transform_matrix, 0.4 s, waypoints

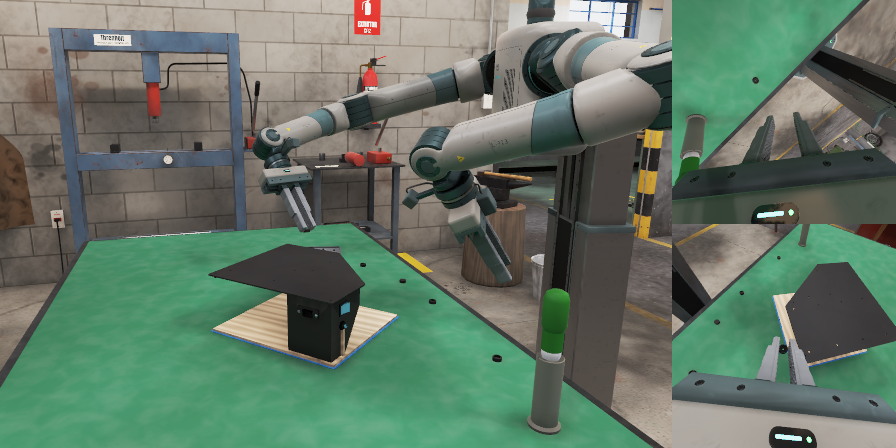R 625 63 169, -41 55 -73, 81 59 0, 17. L 256 442 180, -55 -17 -82, -24 -90 35, 36. Base. Camera 579 1355 486, -2 -97 -24, -100 2 0
right matrix: -0.433 0.805 -0.405 0.625 0.592 0.593 0.546 0.063 0.680 -0.004 -0.733 0.169; gripper: 0.017
left matrix: 0.802 -0.243 -0.545 0.256 -0.391 -0.904 -0.172 0.442 -0.452 0.351 -0.820 0.180; gripper: 0.036
base: 0.000 0.000 0.000

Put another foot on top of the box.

right matrix: -0.426 0.858 -0.289 0.665 0.709 0.514 0.482 0.082 0.562 0.000 -0.827 0.174; gripper: 0.010
left matrix: 0.806 -0.257 -0.533 0.256 -0.255 -0.964 0.079 0.452 -0.534 0.072 -0.843 0.080
base: 0.000 0.001 0.000
